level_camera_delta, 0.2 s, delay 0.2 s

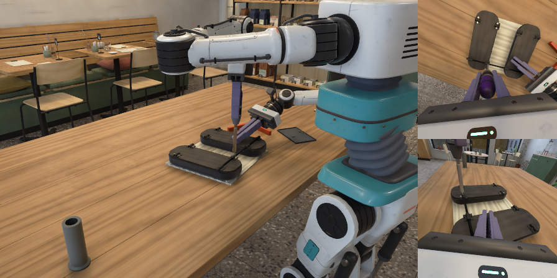R 104 506 1161, -75 43 -49, -55 0 84, 6. L 86 360 1032, -1 100 0, 16 0 99, 32. Base. Camera 565, 0 40 92, 100 0 0

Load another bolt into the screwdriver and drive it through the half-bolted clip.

R502507501501500498502 L489509504500500500468 B500500500
